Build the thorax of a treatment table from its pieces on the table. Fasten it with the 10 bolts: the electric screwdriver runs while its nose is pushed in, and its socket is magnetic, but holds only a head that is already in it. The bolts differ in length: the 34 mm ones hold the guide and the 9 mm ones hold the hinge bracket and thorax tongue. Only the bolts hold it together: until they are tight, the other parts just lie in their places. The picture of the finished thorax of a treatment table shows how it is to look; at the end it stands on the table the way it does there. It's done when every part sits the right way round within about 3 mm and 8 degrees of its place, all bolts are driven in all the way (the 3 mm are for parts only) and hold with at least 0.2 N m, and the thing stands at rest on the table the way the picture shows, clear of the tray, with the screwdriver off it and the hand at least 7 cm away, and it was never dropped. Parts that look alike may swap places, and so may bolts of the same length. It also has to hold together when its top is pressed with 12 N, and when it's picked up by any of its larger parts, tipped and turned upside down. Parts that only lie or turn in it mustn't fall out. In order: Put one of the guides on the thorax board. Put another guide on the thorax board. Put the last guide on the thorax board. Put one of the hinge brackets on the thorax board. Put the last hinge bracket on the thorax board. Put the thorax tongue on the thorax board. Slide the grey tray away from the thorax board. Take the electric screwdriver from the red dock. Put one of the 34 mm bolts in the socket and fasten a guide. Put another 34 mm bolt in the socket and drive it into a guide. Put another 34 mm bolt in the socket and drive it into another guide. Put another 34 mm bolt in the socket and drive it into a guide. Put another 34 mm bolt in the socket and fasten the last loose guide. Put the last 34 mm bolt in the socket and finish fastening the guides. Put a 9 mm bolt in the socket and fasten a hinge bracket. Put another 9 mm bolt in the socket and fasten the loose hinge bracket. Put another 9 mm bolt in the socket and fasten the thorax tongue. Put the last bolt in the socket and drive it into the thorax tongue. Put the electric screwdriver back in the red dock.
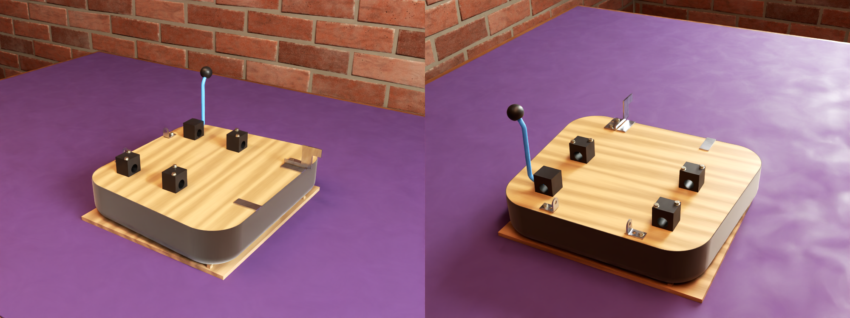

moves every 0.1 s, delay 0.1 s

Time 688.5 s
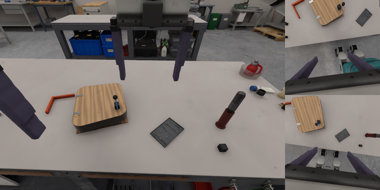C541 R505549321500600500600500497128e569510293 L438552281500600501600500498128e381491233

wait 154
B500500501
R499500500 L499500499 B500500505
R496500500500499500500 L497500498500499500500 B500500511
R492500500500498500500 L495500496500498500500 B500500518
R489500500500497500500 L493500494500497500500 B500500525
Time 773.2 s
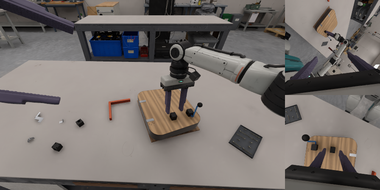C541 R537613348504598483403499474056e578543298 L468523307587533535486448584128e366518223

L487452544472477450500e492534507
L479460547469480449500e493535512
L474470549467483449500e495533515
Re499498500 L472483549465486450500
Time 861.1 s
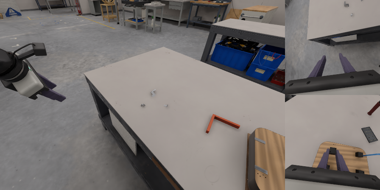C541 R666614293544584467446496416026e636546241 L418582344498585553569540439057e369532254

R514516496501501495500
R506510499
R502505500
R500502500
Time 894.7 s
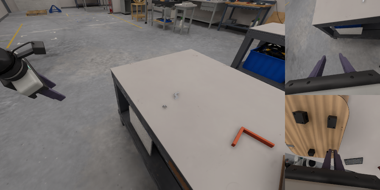C541 R663618237464586464571500429011e637531213 L418581344497585553569540440057e369532254

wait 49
R500501498
R500502496
R500503491
R500504487
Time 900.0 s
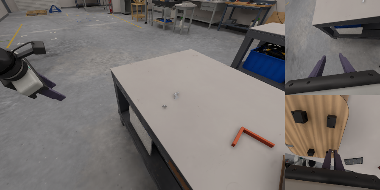C541 R663618236464586464571500429011e637530212 L418581344497585553569540440057e369532254

R500505486501499499500
R499506488
R499507492
R500506496
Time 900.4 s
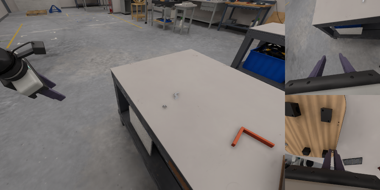C541 R663621230465587465571500430011e637528210 L418581344497585553569540440057e369532254

R500505499
R500504500
R500503500
R499504501
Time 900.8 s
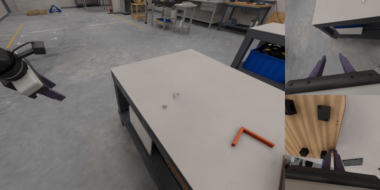C541 R663623230465587465571500430011e637528211 L418581344497585553569540440057e369532254

hold
R499505501
hold
hold
hold
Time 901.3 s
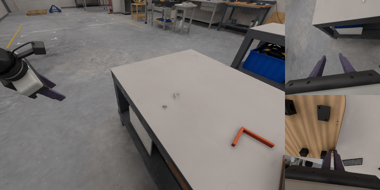C541 R663623230465587465571500430011e637528211 L418581344497585553569540440057e369532254

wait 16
R499504501
R498503501
R497500501
hold
R498499500
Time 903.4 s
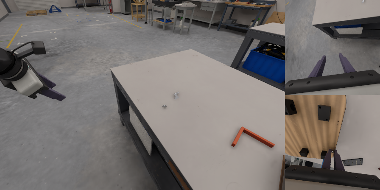C541 R662623230466587465572500430011e636528210 L418581344497585553569540440057e369532254

R499501500
R500503500
hold
hold
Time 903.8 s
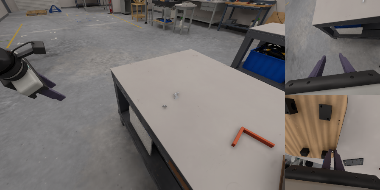C541 R662623230465587465571500430011e637528210 L418581344497585553569540440057e369532254

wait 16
R501501500
R502500500
hold
R501500499
R500501499
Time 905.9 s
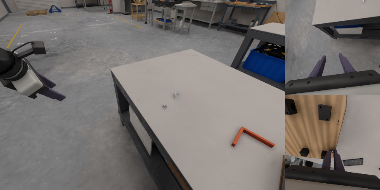C541 R663623230465587465571500430011e637528210 L418581344497585553569540440057e369532254

R500502500
R500503500
hold
hold
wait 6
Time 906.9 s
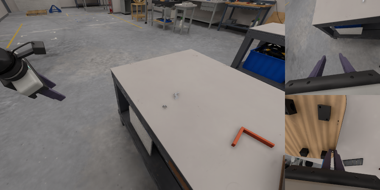C541 R663623230465587465571500430011e637528210 L418581344497585553569540440057e369532254

hold
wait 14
R500501499500500500514
R500501499500500500507
hold
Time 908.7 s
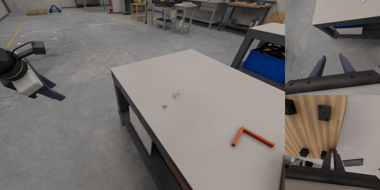C541 R663623230465587465571500430016e637528210 L418581344497585553569540440057e369532254

hold
hold
hold
hold
R501499501
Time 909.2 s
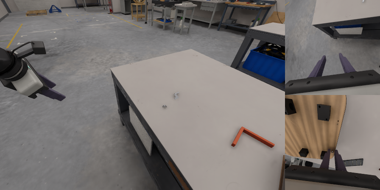C541 R663623229465587465571500430018e637528210 L418581344497585553569540440057e369532254

hold
R502495502
R503491504
R505487505
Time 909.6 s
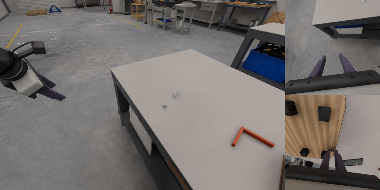C541 R664621231465587465571500430018e637528211 L418581344497585553569540440057e369532254

R505485505
R504489503
R503494502
R501497502
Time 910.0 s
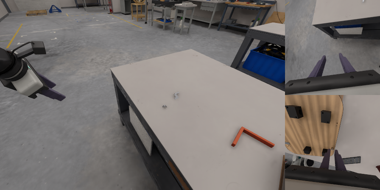C541 R665616232466587465571500430018e637528211 L418581344497585553569540440057e369532254

R500499501
hold
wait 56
R500498500
R500493500
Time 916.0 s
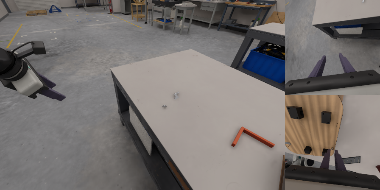C541 R665616232465587465571500430018e637528211 L418581344497585553569540440057e369532254

R500484499
R500475499e498495492
R499467499
R499463499
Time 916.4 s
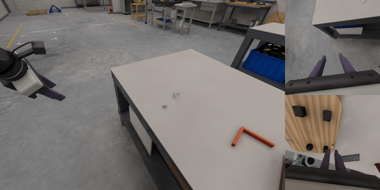C541 R665607232466587465571500430018e635525207 L418581344497585553569540440057e369532254

R498464499
R498470500499500501500
R499480500e499491501
R500490501
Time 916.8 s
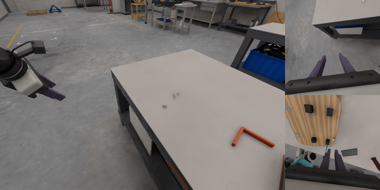C541 R665593232466587465571500430018e634520206 L418581344497585553569540440057e369532254

hold
R500500500
hold
hold
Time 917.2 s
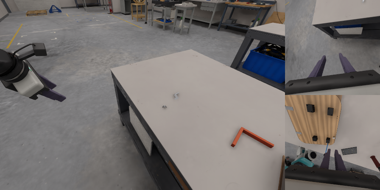C541 R665592232465587465571500430018e634521206 L418582344497585553569540440057e369533254

hold
hold
R500500498 L502500501 B500500494
R501500492500502500500 L507500504500501500500 B500500484
R503500482500504500500 L515500509500503500500 B500500471
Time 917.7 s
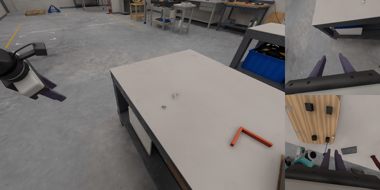C541 R665592230465587465571500429018e634520205 L420582345498585553569540439057e369532256

R503500475501504500500 L521500512500505500500 B500500460
R503500472501504500500 L523500512500505500500 B500500450
R502500473500505500500 L522499511500505500500 B500500441
R501500476500505500500 L521499510500504500500 B500500434
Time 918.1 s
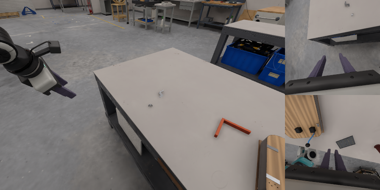C541 R666592219462587468565500424018e631517199 L429582350502585553564540434057e373531264

R501500480500503500500 L518500509501503500500 B500500430
R501500484500502500500 L513500506501503500500 B500500427
R500500489499502500500 L509499504 B500500425
R500499493 L506500503500501500500 B500500426
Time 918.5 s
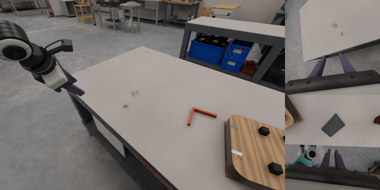C541 R666592212461587469562500422018e630516196 L436582353504585553561540432057e376530268

R500500499 L501500501 B500500430
R499500505500499500500 L495500498 B500500436
R499500511500498500500 L490500495500498500500 B500500443
R500500515500497500500 L487500494500497500500 B500500452
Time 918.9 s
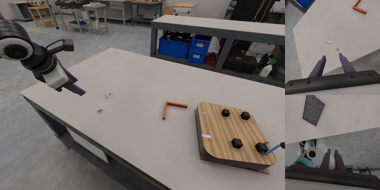C541 R666592213461587469563501422018e630516197 L434582353503585553562540432057e376530267

R500500519500497500500 L484500493501497500500 B500500462
R499500523500496499500 L480500490501496500500 B500500473
R498499526500495499500 L478500488500495500500 B500500485
R497500529500495500500 L476500487499495500500
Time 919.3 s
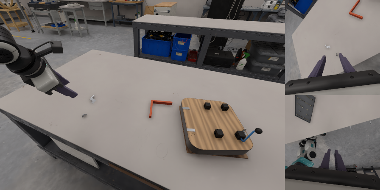C541 R666592223464587467568500426018e632518201 L426582348500584554566540436057e372532261

R497500527499496500500 L478500488500496500500
R498500519500497500500 L485500491500497500500
R499500509500498500500 L492500495
R500500504 L497500498500499500500
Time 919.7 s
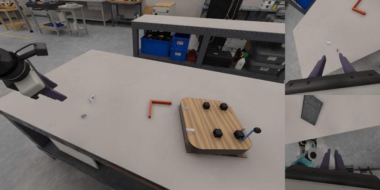C541 R665592232465587465571500430018e634521206 L419582344498585553569540439057e369533255

hold
R500500500
hold
hold
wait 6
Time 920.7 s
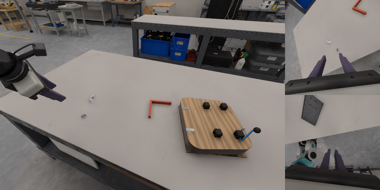C541 R665592232465587465571500430018e634521206 L418582344497585553569540440057e369534254

L500504501500500499500
L499509503501501497500
L498519506502502492500
L498529510503503488507
